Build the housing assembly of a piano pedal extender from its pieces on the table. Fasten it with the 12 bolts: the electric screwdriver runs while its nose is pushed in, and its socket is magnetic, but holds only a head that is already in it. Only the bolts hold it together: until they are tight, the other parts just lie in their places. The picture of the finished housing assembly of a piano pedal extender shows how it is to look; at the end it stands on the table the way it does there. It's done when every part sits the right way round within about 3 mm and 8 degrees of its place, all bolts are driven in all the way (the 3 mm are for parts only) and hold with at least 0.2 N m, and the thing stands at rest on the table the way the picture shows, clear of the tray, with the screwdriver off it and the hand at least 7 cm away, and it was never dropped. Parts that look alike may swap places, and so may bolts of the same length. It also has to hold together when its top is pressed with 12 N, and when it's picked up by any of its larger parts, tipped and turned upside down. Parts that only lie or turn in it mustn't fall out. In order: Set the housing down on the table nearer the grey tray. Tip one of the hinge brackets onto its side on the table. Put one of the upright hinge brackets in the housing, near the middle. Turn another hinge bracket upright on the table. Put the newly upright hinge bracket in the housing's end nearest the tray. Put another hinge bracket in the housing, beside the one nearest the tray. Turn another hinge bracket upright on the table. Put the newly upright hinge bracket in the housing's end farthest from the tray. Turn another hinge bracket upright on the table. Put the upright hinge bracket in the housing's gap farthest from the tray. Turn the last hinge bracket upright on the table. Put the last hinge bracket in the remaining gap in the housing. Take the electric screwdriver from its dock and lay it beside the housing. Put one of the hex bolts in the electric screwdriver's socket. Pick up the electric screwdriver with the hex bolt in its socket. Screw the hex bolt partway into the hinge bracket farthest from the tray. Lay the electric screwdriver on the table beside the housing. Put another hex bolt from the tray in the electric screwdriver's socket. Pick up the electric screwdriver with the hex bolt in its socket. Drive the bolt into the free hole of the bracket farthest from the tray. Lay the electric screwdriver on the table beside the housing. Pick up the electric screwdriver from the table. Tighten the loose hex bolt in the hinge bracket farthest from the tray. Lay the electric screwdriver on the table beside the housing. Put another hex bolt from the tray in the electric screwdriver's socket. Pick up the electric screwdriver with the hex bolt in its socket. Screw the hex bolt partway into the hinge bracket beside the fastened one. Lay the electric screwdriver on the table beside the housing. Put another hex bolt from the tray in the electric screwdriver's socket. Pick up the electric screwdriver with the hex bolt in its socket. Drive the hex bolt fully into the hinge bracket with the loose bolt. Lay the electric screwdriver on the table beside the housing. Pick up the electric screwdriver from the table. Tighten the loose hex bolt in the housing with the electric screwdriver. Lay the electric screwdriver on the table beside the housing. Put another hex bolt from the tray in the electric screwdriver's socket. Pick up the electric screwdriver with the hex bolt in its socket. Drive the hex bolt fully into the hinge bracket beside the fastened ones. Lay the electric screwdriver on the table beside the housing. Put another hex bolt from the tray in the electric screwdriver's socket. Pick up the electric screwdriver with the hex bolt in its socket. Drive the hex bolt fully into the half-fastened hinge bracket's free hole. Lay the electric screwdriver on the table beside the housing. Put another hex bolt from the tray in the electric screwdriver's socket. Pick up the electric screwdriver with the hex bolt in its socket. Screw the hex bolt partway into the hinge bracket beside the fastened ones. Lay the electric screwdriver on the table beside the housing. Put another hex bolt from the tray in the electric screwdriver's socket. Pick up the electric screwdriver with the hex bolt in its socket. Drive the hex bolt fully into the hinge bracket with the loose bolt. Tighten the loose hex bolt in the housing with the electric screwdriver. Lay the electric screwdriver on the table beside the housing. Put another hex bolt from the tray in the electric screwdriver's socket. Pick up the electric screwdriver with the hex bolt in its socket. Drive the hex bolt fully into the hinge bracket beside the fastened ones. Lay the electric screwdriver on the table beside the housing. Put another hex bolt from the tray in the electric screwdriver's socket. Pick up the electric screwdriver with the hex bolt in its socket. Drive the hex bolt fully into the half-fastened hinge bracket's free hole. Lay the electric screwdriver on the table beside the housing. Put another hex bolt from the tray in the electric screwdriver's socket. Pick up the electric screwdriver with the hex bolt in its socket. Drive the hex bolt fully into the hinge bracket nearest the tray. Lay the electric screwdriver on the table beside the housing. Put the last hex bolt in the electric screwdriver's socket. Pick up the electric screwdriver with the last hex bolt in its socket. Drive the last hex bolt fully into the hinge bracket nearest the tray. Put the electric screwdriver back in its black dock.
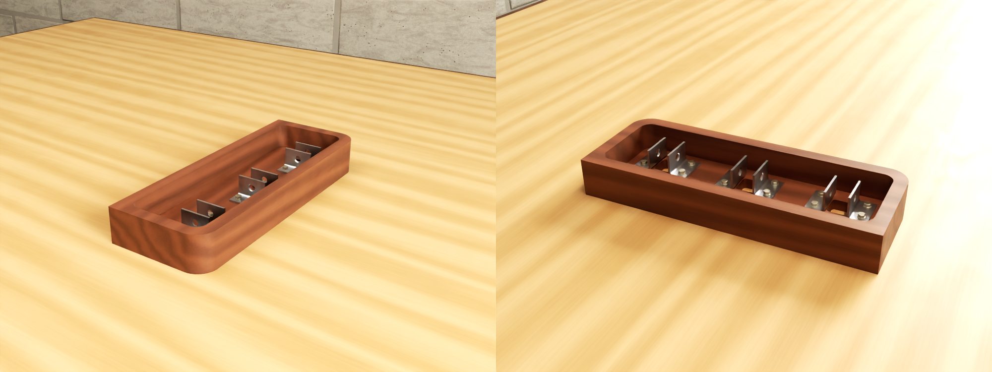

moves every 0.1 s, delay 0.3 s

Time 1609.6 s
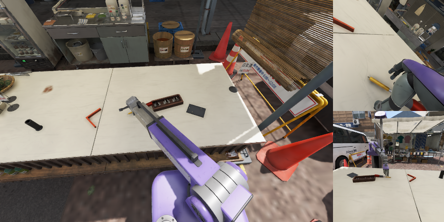C554 R430709405500600499462501592082t517497623i519598621m504590624r487580623l474570606e459652361 E495554

Rl501505497
R504498501500499502500t500503500i500497501m500497500r500497500l500502499
R511495504501497506500t500507500i500494502m500492500r500493500l500498501
R517493507501495511500t500510500i500491503m500489500r500490500l500494503
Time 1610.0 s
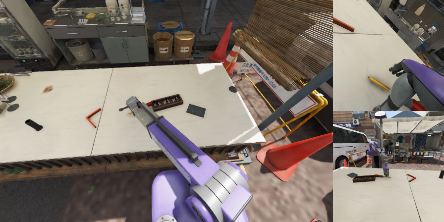C554 R430709405500600499462501592093t515490622i521603619m504605623r488605619l472599600e459652361 E495554

R520493509501494514500t500511500i500490502m500489500r500489500l500493504
R519495509501493516500t500511500i500489502m500489500r500489500
R519496510501493517500t499511500i500490501m500489500r500489500
R520497510500493518500t499510500i500491501m500495500r500491500l501496502
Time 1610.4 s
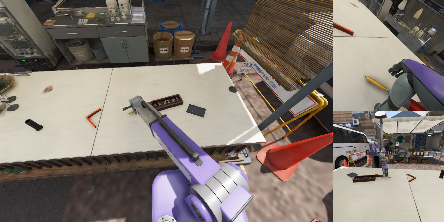C554 R434708407491600499458497591083t515498622i521596621m504596623r488597620l472597601e465652362 E495554

R521499509499493518500m500495500r500496500l501494502
R521500508499493517500t500501500i500495500m500498500r500497500l501492503
R521501508499494517500t501512499i500490500m500494499l500494502
R521502509499494516500t502525495i499483499m500490499
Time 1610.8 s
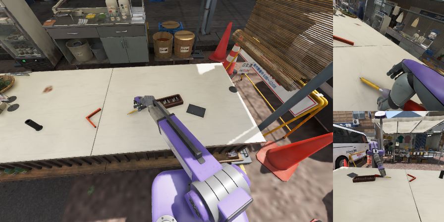C554 R440706410469595498451486586059t515511622i521584623m504585623r488585620l472591603e481655367 E495554

R520502509499494515500t502528493i499484498m500490498
R516501508499495511500t499491501i500508500m500503501
R510500505499498507500
Rm500507501
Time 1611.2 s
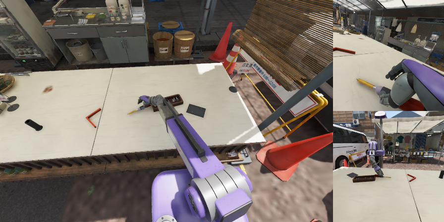C554 R447707414450587494448476582032t516528620i521570623m504577622r488583620l472584606e495662372 E495554

Rt500491501
hold
hold
hold
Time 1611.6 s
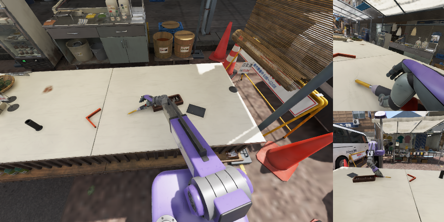C554 R449707415443582491448473581052t515514622i521581623m504582623r488583620l472584606e502666376 E495554

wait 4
R502501499
R503507498501500499500
R504513498501499498500
R502518500
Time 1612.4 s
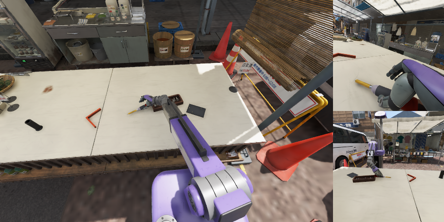C554 R449707415444582491448473581054t515513622i521582623m504582623r488583620l472584606e501666376 E495554

R500519503500500499500
R498517504
R498513503
R499509502
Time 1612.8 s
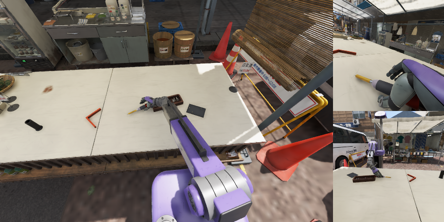C554 R450712415445583492447473580054t515513622i521582623m504582623r488583620l472584606e502669376 E495554

R500506501t500503500i500498500m500498500r500498500l500498501
Rt500505500i500496500m500495500r500495500l500495501
Ri500496500
Ri500496500m500496500r500496500l500496501
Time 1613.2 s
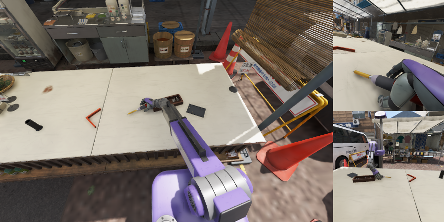C554 R449718417445583492447473581054t515513622i521582623m504582623r488583620l472584606e501674378 E495554

hold
hold
Rt500497500i500499500r500499500
Rt500502499i500496500m500498500
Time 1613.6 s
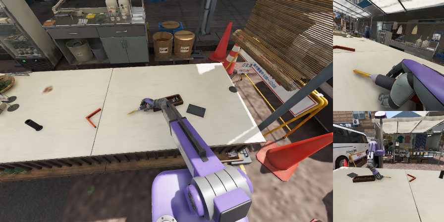C554 R449718417446584492447473581044t515518622i521577623m504577623r488578620l472579607e500675378 E495554

Rt501509498i500494499m500497499
Rt500501500i500501500m500501500l500501500
Rt500500501i500498500m500499500r500497500l500498500
Rt499500501i500498501m500496501r500494500l500495501
Rt500504500i500496500m500496500
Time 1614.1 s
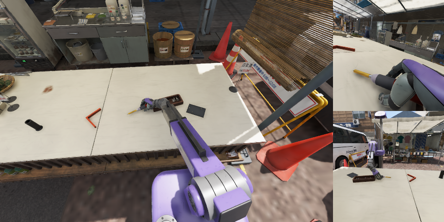C554 R449718417446584492447473580039t515520621i521573623m504575623r488577620l472578607e500675378 E495554

Rt500502500i500498500m500499500l500496500
Rt500506499i500496499m500499500l500498500
Rt500510498i500495499m500498500
Rt501511497i500493499m500497499r500495500l500495500
